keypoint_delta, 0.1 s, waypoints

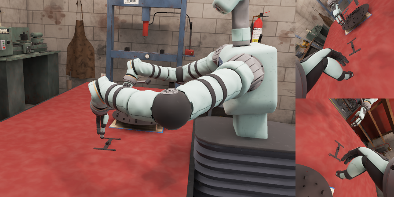R -93 375 1278, -9 99 7, -42 2 -91, 31, tips 13 17 105, 20 62 106, 5 61 105. L -144 374 939, -1 100 0, 27 1 -96, 27, tips 13 -19 104, 20 -59 105, 5 -59 105. Base. Camera 501, 1 25 97, 100 -5 0

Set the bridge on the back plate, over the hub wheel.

R489504476497500494504499501t500501500i500497500m500498500 L499496472506499495498500502t500500501i500500500m500500501 B500501500
